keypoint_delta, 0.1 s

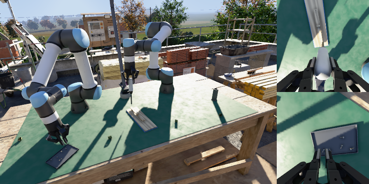R -447 589 660, 14 99 4, -61 12 -78, 10. L -79 412 1065, -3 100 -3, -95 -3 -32, 32. Camera 676, -2 43 90, 100 5 0

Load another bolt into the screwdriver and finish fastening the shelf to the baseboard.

R481512485481504490474500495 L496519509516501505496499501
